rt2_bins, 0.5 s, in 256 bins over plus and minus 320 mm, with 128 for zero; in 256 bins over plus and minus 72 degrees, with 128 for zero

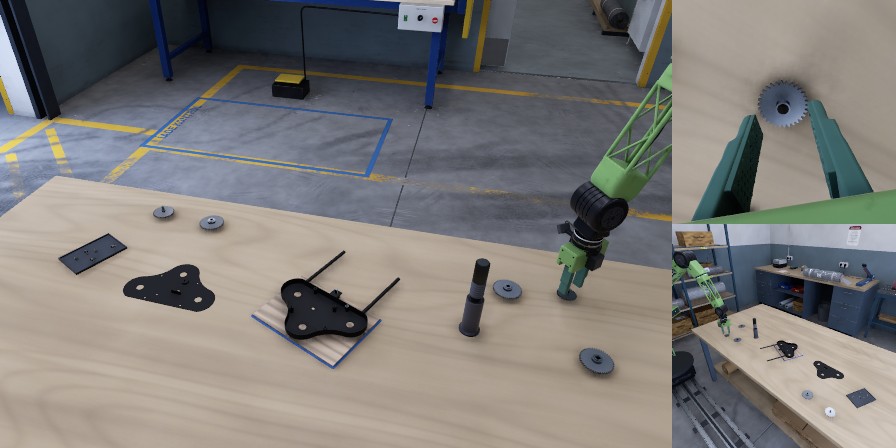R 824 -123 29, 0 0 -100, -99 -11 0, 41. Base. Camera 1745 531 923, -33 -74 -59, -91 41 0

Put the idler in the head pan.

0 128 127 124 128 128 128 208 128 128 128
